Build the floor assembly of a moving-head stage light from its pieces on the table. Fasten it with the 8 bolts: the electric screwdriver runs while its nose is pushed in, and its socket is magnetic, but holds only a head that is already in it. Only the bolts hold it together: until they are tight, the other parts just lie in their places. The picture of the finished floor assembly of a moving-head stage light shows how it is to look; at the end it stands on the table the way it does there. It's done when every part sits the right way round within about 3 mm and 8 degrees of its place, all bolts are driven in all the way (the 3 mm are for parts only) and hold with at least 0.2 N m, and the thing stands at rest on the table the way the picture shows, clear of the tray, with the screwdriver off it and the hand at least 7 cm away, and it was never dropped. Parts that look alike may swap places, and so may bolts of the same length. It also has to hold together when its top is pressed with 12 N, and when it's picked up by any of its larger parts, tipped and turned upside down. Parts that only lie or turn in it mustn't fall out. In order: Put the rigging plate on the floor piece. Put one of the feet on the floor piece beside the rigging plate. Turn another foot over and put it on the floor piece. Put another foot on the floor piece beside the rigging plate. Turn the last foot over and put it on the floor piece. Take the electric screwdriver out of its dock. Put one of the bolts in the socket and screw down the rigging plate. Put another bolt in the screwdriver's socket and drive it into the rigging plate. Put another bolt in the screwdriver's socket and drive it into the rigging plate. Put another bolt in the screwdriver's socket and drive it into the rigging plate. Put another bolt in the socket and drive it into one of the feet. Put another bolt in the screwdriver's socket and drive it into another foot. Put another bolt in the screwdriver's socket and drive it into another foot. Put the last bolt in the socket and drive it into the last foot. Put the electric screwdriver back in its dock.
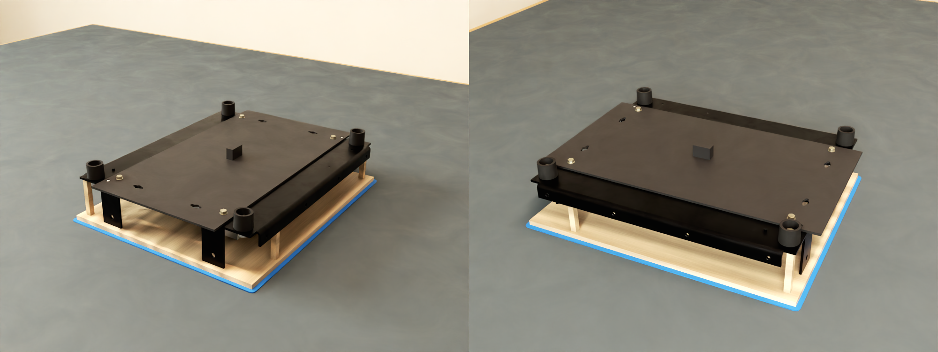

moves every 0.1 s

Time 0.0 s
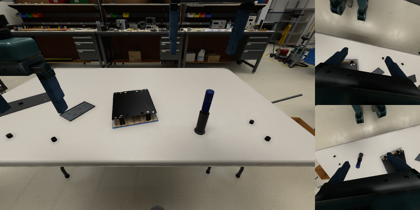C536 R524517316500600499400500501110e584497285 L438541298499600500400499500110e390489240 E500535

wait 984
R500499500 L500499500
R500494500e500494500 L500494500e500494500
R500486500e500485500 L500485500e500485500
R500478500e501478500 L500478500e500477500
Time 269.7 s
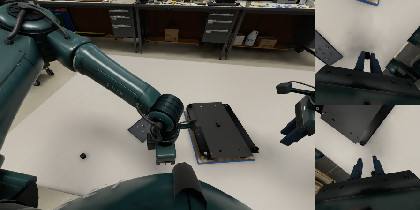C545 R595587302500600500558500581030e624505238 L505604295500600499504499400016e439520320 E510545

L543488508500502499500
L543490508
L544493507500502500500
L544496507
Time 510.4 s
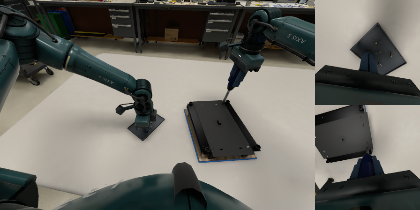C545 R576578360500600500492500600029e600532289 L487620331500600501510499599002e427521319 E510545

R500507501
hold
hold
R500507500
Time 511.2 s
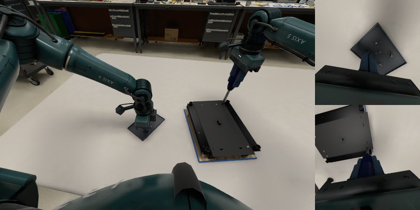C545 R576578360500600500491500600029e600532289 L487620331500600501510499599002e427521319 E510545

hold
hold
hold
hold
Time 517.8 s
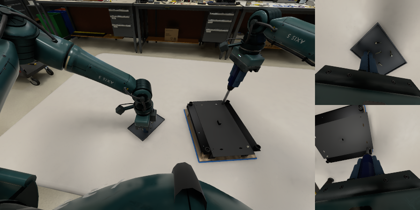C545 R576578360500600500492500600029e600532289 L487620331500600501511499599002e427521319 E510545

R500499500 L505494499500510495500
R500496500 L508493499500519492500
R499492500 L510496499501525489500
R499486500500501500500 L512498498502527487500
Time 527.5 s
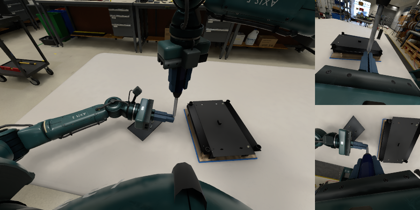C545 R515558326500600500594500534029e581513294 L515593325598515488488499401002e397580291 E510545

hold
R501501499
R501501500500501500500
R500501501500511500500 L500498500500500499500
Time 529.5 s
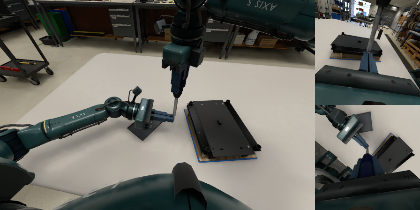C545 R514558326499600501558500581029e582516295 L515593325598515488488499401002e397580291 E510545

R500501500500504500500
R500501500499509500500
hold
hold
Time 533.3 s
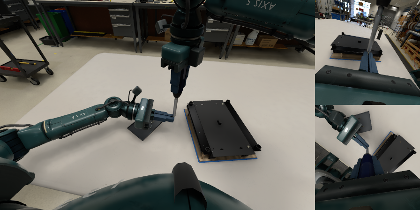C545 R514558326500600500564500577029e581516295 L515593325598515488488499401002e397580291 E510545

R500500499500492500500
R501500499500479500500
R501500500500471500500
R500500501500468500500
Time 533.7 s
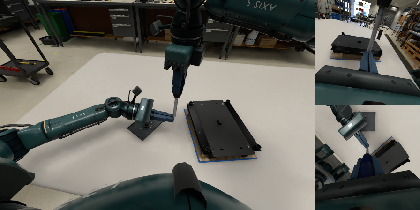C545 R514558326500600500541500591029e582517295 L515593325598515488488499401002e397580291 E510545

R499500501500471500500
R499500500500475500500
R500500500500492500500
R501500499500517500500
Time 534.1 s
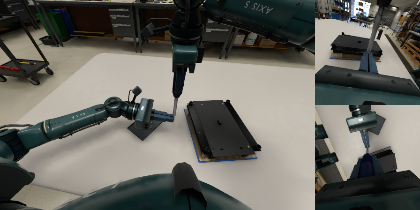C545 R514558326500600500511500599029e581518296 L515593325598515488488499401002e397580291 E510545

R501500500500532500500
R500501500500537500500
R500501500500537500500e501492497
R501500500500536500500
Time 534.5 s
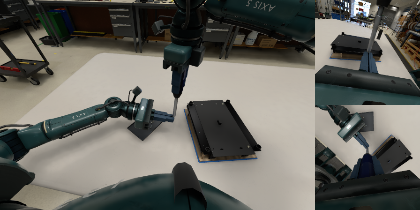C545 R514558326499600500559500581029e582516295 L515593325598515488488499401001e397580291 E510545

R501500500500535500500
R500501500500533499500
R499501500500531499500
R499501500500530500500
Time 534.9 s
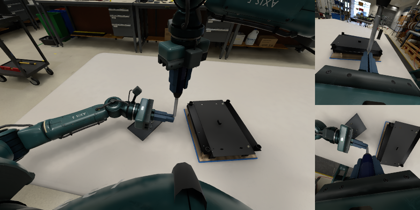C545 R515558326500600500591500541029e582513294 L515593325598515488488499401002e397580291 E510545

R500501500501518500500
R500501499501499500500
R500501499500491500500
hold
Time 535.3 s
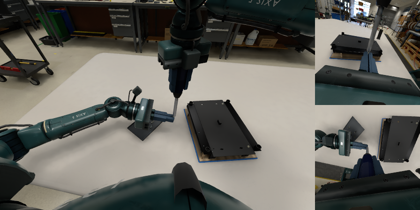C545 R515558326500600501594500533029e582513294 L515593325598515488488499401002e397580291 E510545

hold
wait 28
R500500500
R499498499
hold
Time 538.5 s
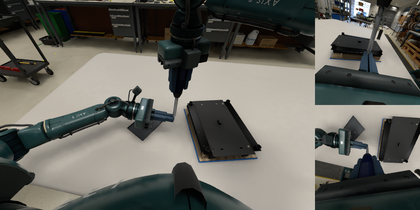C545 R515558325500600500594500534029e582513294 L515592325598515488488499401002e397580291 E510545

R499499500
R499500500
R499500499
R500500499500508500500
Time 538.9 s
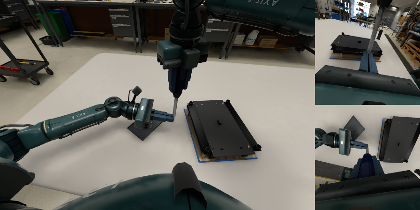C545 R514558325500600501595500532029e581513294 L515592325598515488488499401002e397580291 E510545

R501500499500521500500
R501500500500530500500
R500499501500532500500
R500499501500530500500
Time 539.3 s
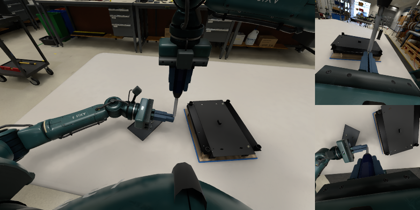C545 R515558325500600500599500489029e581511293 L515592325598515488488499401002e397580291 E510545

R500499500500525500500
R500500500500507500500
R501500500500482500500
R501500500500468500500
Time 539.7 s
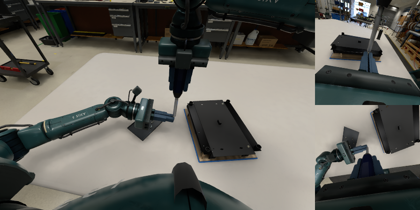C545 R515558325500600500599500486029e582511293 L515593325598515488488499401002e397580291 E510545

R500500500500464500500
R500500500500463500500
R500500500500463500500
R500500500500465500500e500503501
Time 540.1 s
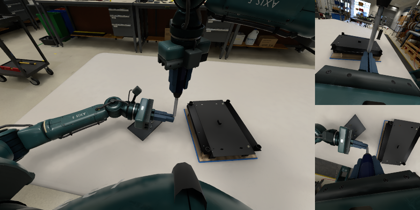C545 R515558326500600501588500547029e582514294 L515593325598515488488499401002e397580291 E510545

R500500500500467500500
R500500500500469500500
R500500500500470500500
R500499500500483500500
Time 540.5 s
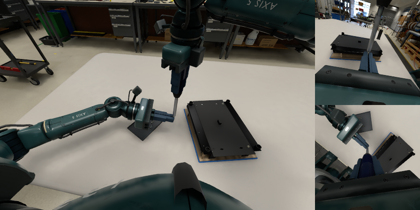C545 R514558326500600500559500581029e582516295 L515593325598515488488499401002e397580291 E510545

R500499500500502500500
R500500500500509500500
hold
hold
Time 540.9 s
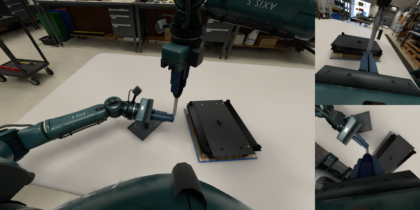C545 R514558326500600500564500577029e582516295 L515593325598515488488499401002e397580291 E510545

hold
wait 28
R500498500500506500500
R500495500500515500500
R500492499500521500500
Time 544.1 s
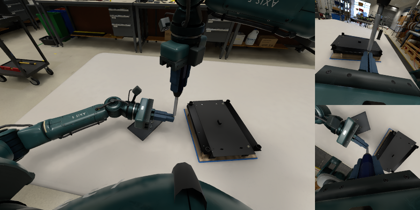C545 R515557326500600500575500566029e582515294 L515592325598515488488499401002e397580291 E510545

R500491498500524500500
R500492498500524500500
R500492499500522500500
R500494499500515500500
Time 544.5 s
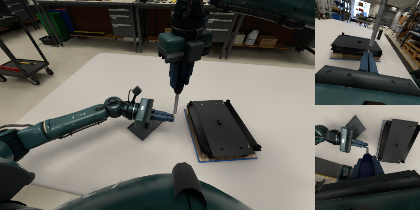C545 R515554325500600500593500537029e581512293 L515592325598515488488499401002e397580291 E510545

R500497499500506500500
hold
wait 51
R500500500
R500502501
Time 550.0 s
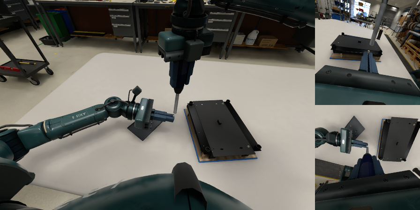C545 R515554325500600501594500534029e581511293 L515592325598515488488499401002e397580291 E510545

R499504502
R499508502
R499510502
R500508500
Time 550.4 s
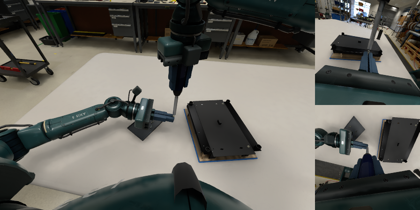C545 R514557326500600500594500534029e581513294 L515592325598515488488499401002e397580291 E510545

R500505499
hold
R499500500
R499500499
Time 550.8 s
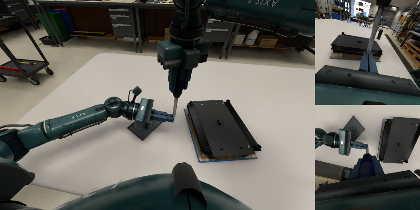C545 R514558326500600500594500534029e581513294 L515593325598515488488499401002e397580291 E510545

R500500498
R501500499
R501500501499502500500
R500500501499513500500
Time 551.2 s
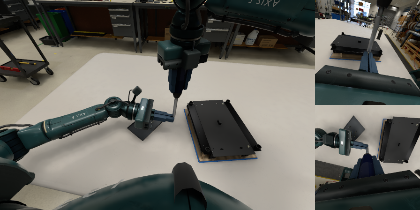C545 R514558326500600500594500533029e582513294 L515593325598515488488499401002e397580291 E510545

R499500500500525499500
R499500499500530499500
R500500498500531500500
R501500499500528500500
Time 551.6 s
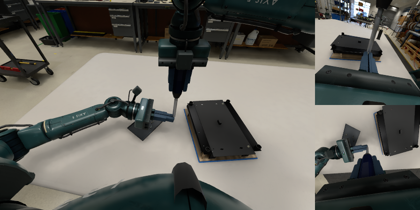C545 R514559325500600501600500491029e581511293 L515592325598515488487499401001e397580291 E510545

R501500500500522500500
R500500500499500500500
R500499500499476499500e499501501
R500499500500465499500
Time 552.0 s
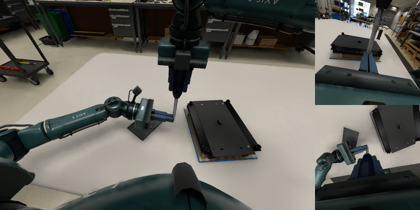C545 R514559325500600500600500491029e581511293 L515592325598515488488499401002e397580291 E510545

R500500500500464500500
R500500500500464500500
R500500500500464500500
R500500500500466500500
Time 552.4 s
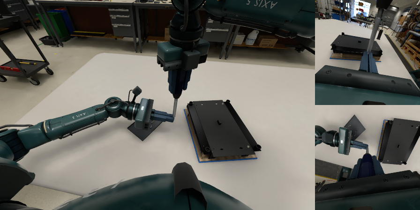C545 R514559326500600501590499545029e581514294 L515593325598515488488499401002e397581291 E510545

R500500500499468500500
R500500500499468500500
R500500500500471500500
R500499499500488500500
